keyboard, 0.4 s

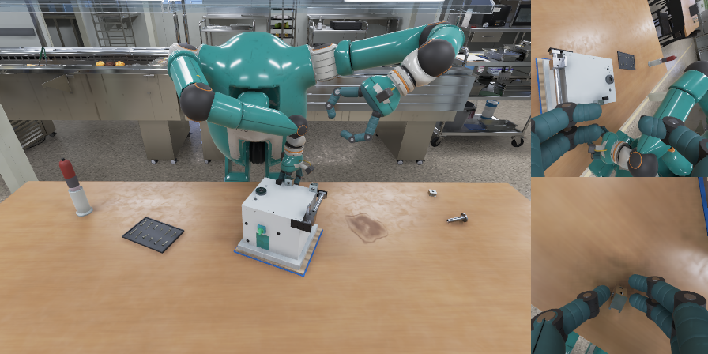R 85 581 826, -4 100 -1, -69 -4 -73, 20, tips 0 -19 145, 12 18 147, -12 18 147. L 161 265 634, -77 64 2, -57 -70 43, 35, tips 0 27 130, 12 -25 131, -12 -25 130. Base. Camera 607, 0 54 84, 100 0 0

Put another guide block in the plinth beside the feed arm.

R> x15 thumb 0 6 0 index 0 -7 0 middle 0 -8 0
